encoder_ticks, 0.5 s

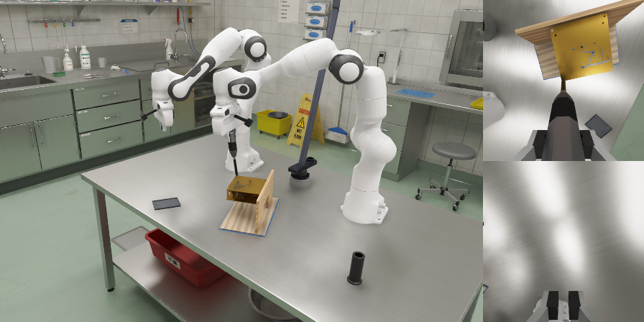R joints -56 -22 26 153 13 48 -20, 399 -559 249, 0 1 -100, -34 -94 -1, 10. L joints 39 10 18 107 -4 71 -16, 379 -115 311, -7 12 -99, 96 26 -4, 33. Camera 1508 967 858, -68 -62 -39, -68 73 3
1412,1797,2342,3788,2196,2594,1816,10,2491,2166,2258,3271,2008,2854,1865,33

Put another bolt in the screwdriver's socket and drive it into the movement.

1413,1796,2342,3788,2196,2594,1817,10,2474,2055,2256,3424,2049,2710,1830,0
